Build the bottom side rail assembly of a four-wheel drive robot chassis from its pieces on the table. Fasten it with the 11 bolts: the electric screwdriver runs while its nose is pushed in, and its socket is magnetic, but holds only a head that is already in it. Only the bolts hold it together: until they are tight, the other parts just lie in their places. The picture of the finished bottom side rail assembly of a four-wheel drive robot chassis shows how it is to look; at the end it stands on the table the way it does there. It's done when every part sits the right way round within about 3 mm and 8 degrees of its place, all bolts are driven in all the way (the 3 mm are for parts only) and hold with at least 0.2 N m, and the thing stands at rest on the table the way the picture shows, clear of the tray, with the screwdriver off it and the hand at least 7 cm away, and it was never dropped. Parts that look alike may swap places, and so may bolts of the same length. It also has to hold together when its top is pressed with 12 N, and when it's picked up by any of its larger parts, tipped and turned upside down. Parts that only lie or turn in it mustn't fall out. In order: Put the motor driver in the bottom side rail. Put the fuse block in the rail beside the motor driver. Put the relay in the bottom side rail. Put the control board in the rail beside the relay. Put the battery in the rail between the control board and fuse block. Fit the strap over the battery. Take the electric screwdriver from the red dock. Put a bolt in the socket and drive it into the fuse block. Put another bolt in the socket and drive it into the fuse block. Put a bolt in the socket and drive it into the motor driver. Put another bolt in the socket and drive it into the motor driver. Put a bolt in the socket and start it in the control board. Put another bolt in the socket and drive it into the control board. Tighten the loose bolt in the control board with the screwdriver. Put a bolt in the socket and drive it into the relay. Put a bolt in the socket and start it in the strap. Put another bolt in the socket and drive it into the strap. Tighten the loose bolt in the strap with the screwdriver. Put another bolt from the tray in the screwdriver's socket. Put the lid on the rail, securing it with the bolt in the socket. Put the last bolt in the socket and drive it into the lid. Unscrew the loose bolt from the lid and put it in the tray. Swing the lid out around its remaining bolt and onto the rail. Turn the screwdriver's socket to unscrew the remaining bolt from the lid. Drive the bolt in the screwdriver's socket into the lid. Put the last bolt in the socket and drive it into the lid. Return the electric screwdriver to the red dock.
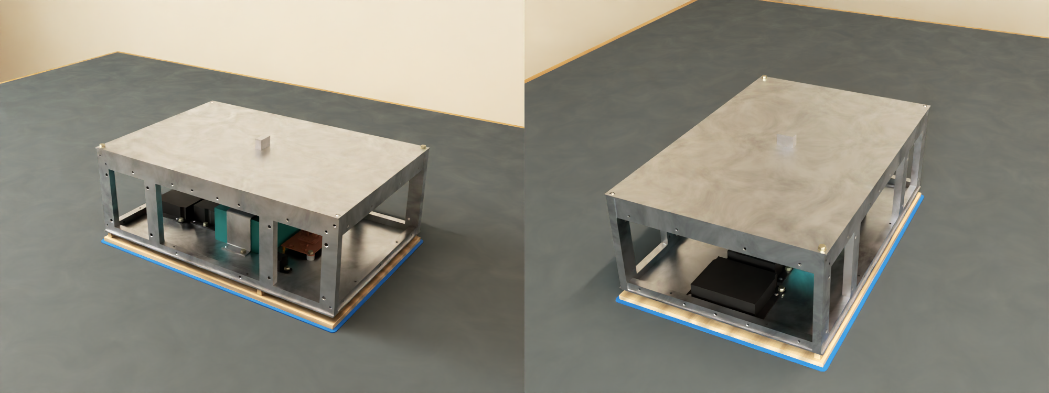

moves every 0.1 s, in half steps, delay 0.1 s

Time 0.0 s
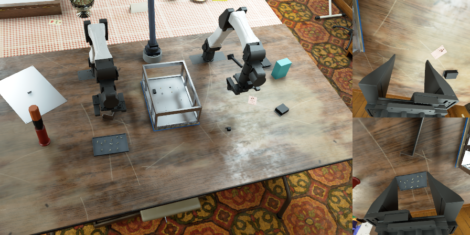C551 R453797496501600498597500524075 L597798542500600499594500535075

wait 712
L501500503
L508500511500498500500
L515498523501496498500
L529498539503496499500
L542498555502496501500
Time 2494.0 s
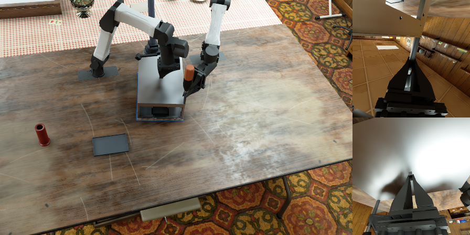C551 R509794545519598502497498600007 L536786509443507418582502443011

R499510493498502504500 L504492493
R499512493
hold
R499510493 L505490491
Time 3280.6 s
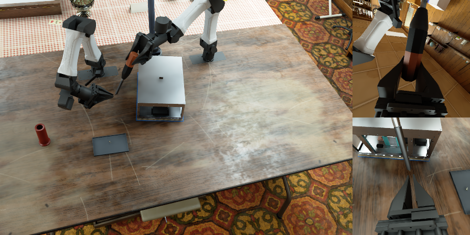C551 R453806522580558512525485404009 L475763532439488422577514437034

R506500501
R506500501
R506498501
R508498502
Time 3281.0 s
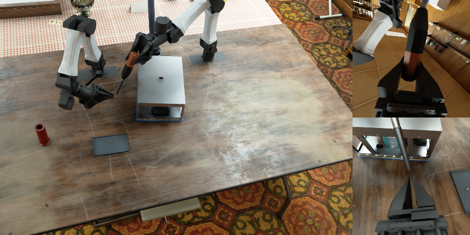C551 R454807522580559511524485404009 L475763532439488422577514437034

R510498503
R510500503
R510500503
hold
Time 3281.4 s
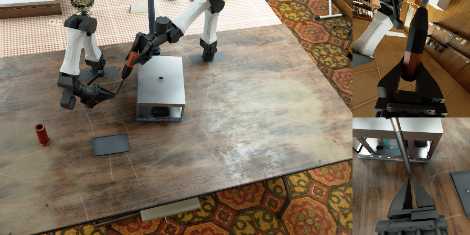C551 R456806522580559511524485404009 L475763532439488422577514437034

hold
hold
hold
hold
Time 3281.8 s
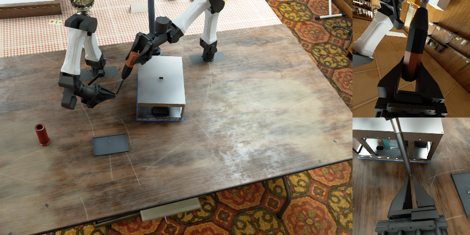C551 R456806523580559512524486404009 L475764532439488422577514437034

hold
hold
hold
hold
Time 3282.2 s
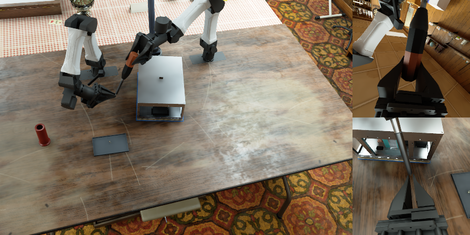C551 R456806523580559512524486404009 L475764532439488422577514437034

hold
hold
hold
hold
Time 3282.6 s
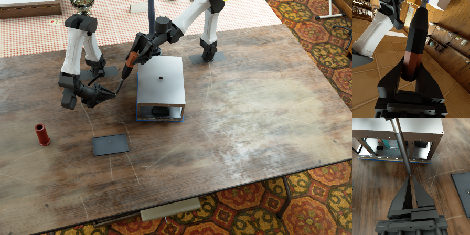C551 R456806523580559512524486404009 L475764532439488422577514437034

hold
hold
hold
hold
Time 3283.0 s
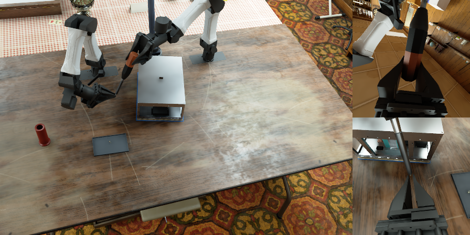C551 R456806523580559512524486404009 L475764532439488422577514437034

hold
hold
hold
hold
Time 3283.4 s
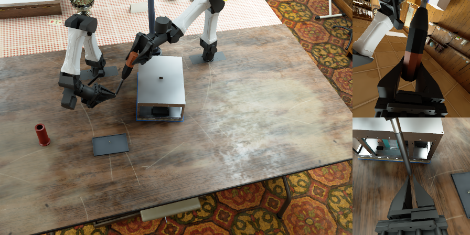C551 R456806523580559512524486404009 L475764532439488422577514437034

hold
hold
hold
hold
hold
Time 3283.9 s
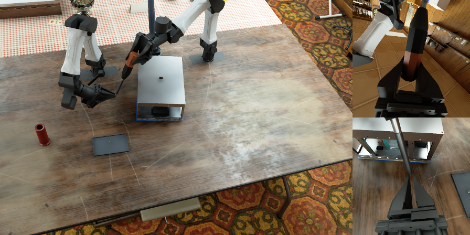C551 R456806523580559512524486404009 L475764532439488422577514437034

hold
hold
hold
hold
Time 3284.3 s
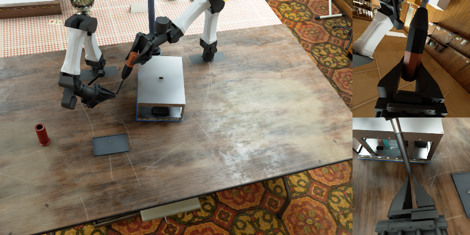C551 R456806523580559512524486404009 L475764532439488422577514437034

hold
hold
hold
hold
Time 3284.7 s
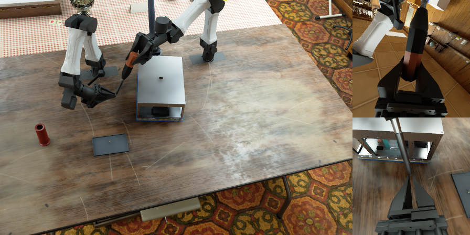C551 R456806523580559512524486404009 L475764532439488422577514437034

hold
hold
hold
hold
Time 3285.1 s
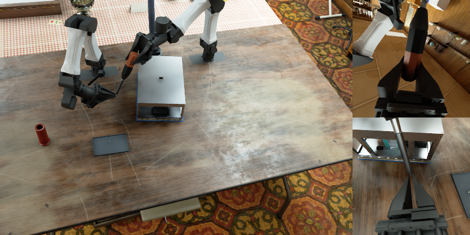C551 R456806523580559512524486404009 L475764532439488422577514437034

hold
hold
hold
hold
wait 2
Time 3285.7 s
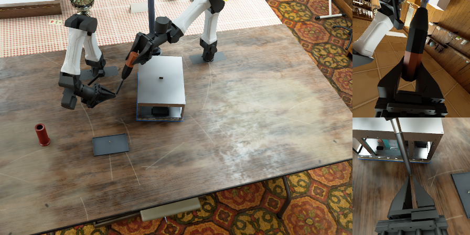C551 R456806523580559512524486404009 L475764532439488422577514437034

hold
hold
hold
hold
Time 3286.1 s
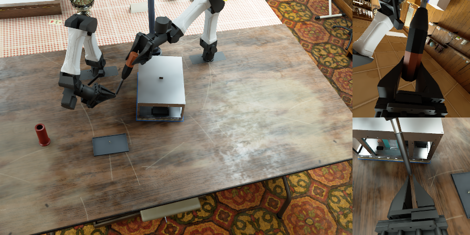C551 R456806523580559512524486404009 L475764532439488422577514437034

hold
hold
hold
hold
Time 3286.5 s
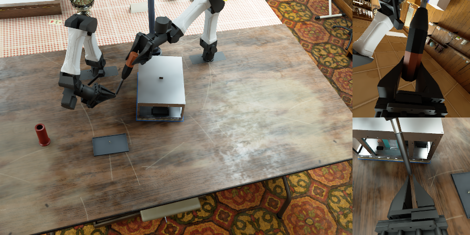C551 R456806523580559512524486404009 L475764532439488422577514437034

hold
hold
hold
hold
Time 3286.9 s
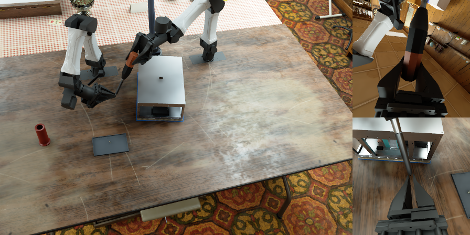C551 R456806523580559512524486404009 L475764532439488422577514437034

hold
hold
hold
hold
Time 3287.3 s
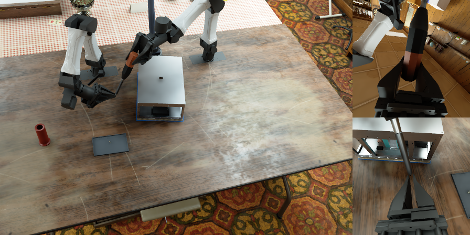C551 R456806523580559512524486404009 L475764532439488422577514437034

hold
hold
hold
hold
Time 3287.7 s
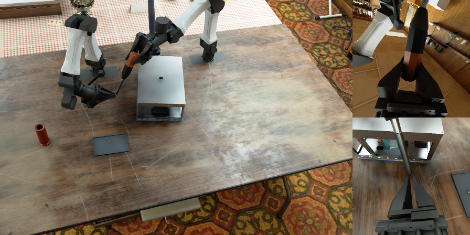C551 R456806523580559512524486404009 L475764532439488422577514437034

hold
hold
hold
hold
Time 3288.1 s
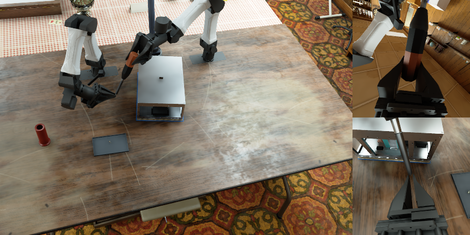C551 R456806523580559512524486404009 L475764532439488422577514437034

hold
hold
hold
hold
hold
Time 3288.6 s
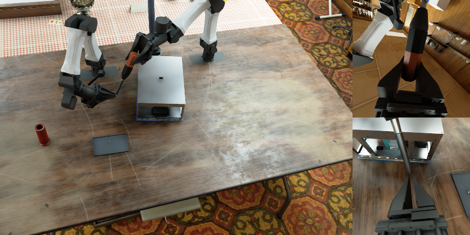C551 R456806523580559512524486404009 L475764532439488422577514437034

hold
hold
R503498499
R504496500
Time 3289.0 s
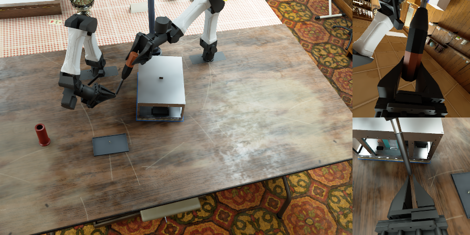C551 R456806523580559512524486404009 L475764532439488422577514437034

R506494501
R506494501
R504494502
R502494501503500499500
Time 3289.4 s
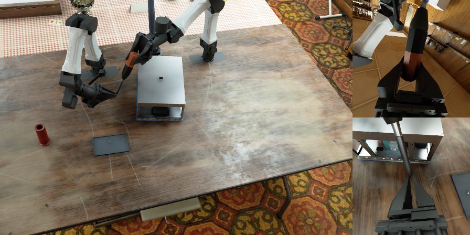C551 R457806523580559511524485404009 L475764532439488422577514438034

hold
hold
hold
R503496504502500496497
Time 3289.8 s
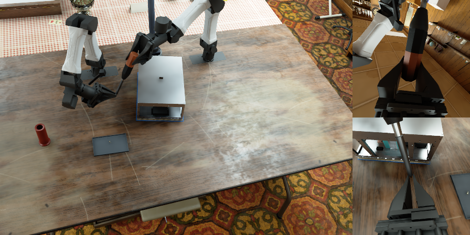C551 R457806523580559511525485404009 L475763532439488422577514438034

hold
R503494504504500497497
R503494504
hold
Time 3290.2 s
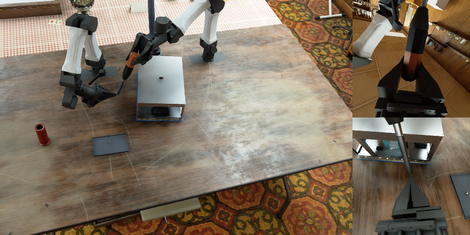C551 R457806523580559511525485404000 L475764532439488421578513438034

hold
hold
hold
hold
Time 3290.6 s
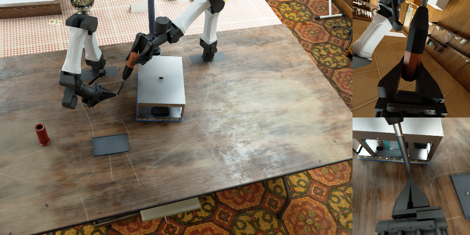C551 R457806523580559511525485404000 L475764532439488421578513438034

hold
hold
hold
hold
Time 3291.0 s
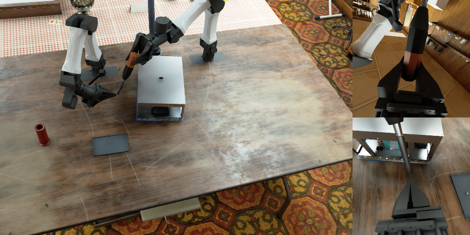C551 R457806523580559511525485404000 L475764532439488421578513438034

hold
hold
hold
hold
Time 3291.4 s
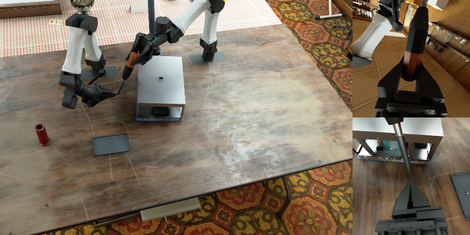C551 R457806523580559511525485404000 L475764532439488421578513438034

hold
hold
hold
hold
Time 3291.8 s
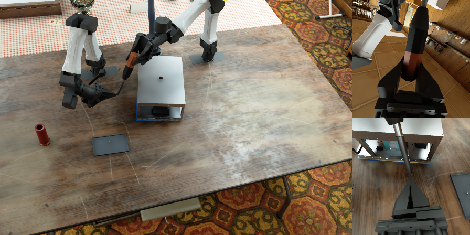C551 R457806523580559511525485404000 L475764532439488421578513438034

hold
hold
hold
hold
hold
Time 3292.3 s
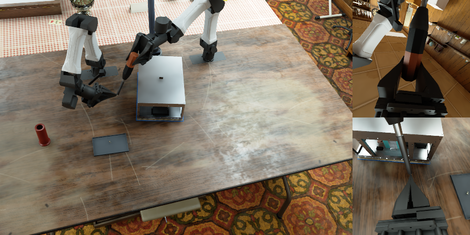C551 R457806523580559511525485404000 L475764532439488421578513438034

hold
hold
hold
hold
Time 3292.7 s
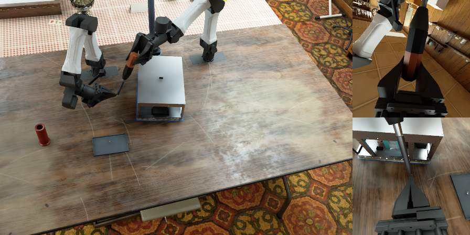C551 R457806523580559511525485404000 L475764532439488421578513438034

hold
hold
hold
hold
hold
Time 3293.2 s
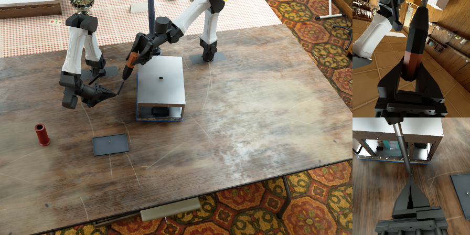C551 R457806523580559511525485404000 L475764532439488421578513438034

hold
hold
hold
hold
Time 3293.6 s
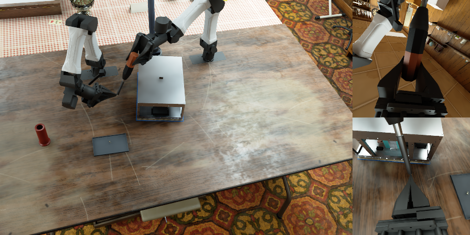C551 R457806523580559511525485404000 L475764532439488421578513438034

hold
hold
hold
hold
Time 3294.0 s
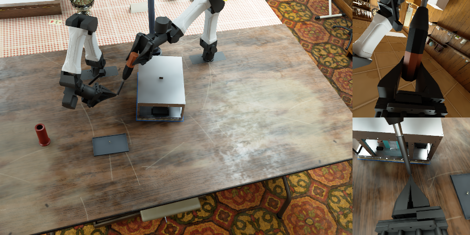C551 R457806523580559511525485404000 L475764532439488421578513438034

hold
hold
hold
hold
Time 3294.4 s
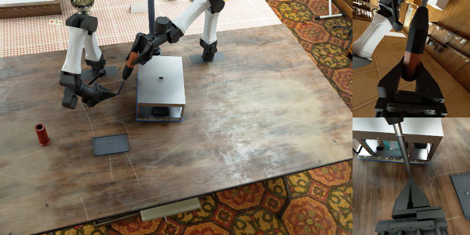C551 R457806523580559511525485404000 L475764532439488421578513438034

hold
hold
hold
hold
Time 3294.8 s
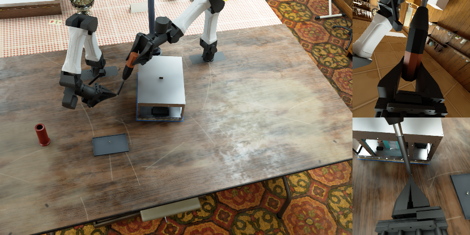C551 R457806523580559511525485404000 L475764532439488421578513438034

hold
hold
hold
hold
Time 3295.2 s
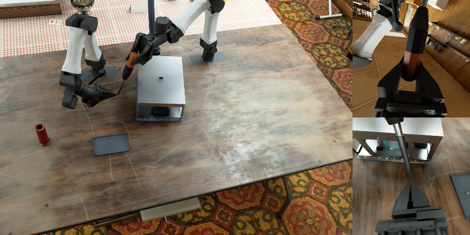C551 R457806523580559511525485404000 L475764532439488421578513438034

hold
hold
hold
hold
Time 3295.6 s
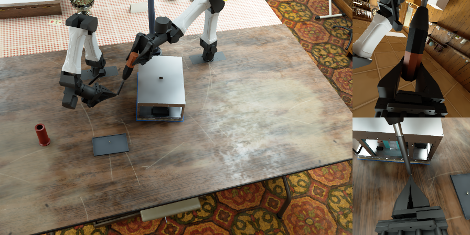C551 R457806523580559511525485404000 L475764532439488421578513438034

hold
hold
hold
hold
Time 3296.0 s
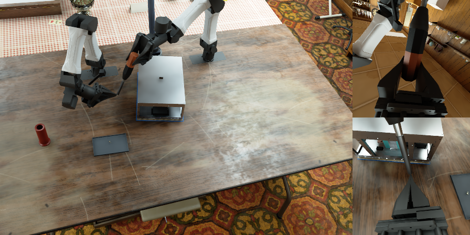C551 R457806523580559511525485404000 L475764532439488421578513438034

hold
hold
hold
hold
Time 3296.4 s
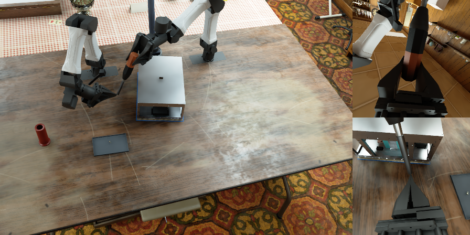C551 R457806523580559511525485404000 L475764532439488421578513438034

hold
hold
hold
hold
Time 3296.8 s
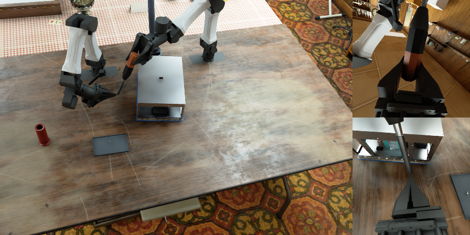C551 R457806523580559511525485404000 L475764532439488421578513438034

hold
hold
hold
hold
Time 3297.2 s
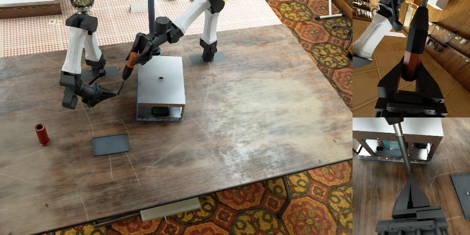C551 R457806523580559511525485404000 L475764532439488421578513438034

hold
hold
hold
hold
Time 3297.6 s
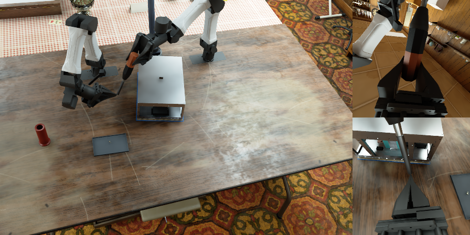C551 R457806523580559511525485404000 L475764532439488421578513438034

hold
hold
hold
hold
hold
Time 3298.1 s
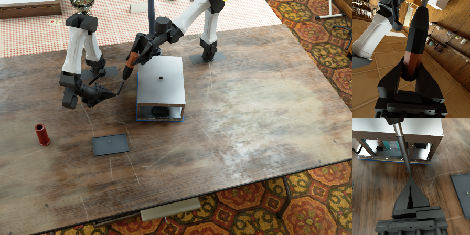C551 R457806523580559511525485404000 L475764532439488421578513438034

hold
hold
R503496504503502499514
R503496504503502499510
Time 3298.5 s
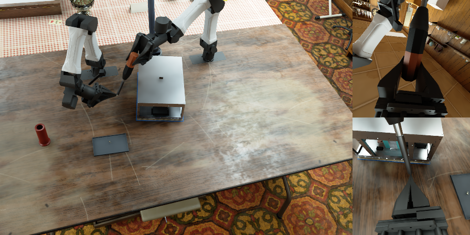C551 R457806523580559511525485404000 L475764532439488421578513438034

hold
R500496500
R498498499
R498498499
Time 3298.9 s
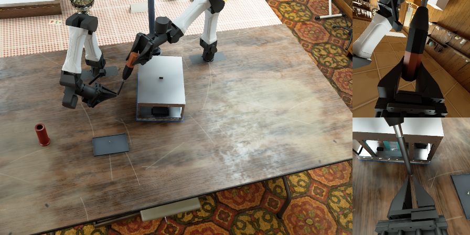C551 R457805523580559512525486404010 L475764532439488421578513438034

R498500499
R498500499501500498500
R496502498
hold
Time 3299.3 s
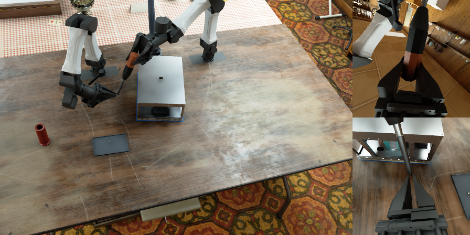C551 R457806523580559512525486404010 L475764532439488421578513438034

hold
hold
hold
hold
